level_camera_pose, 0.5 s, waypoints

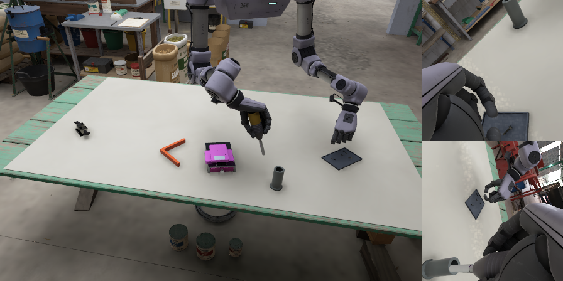R 173 591 890, 31 88 -37, 86 -9 50, 24, tips 14 25 124, 22 64 125, 5 64 125, -12 59 122, -31 59 109. L 539 748 1056, -1 100 2, 43 -1 90, 4, tips 15 -32 109, 22 -60 110, 5 -44 74, -11 -40 66, -27 -38 59. Base. Camera 827, 1 58 82, 100 -1 0
R543648473531588463586491550024t500500500i500500500m500500500r500500500l500500500 L635687514499600502543499590004t500500500i500500500m500500500r500500500l500500500 B500500500

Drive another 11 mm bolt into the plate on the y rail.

R545647473533587463584491554009t504539484i498479492m500484492 L645693514500600501522499598000t501489494i499511494m500500498r500500497l500500499
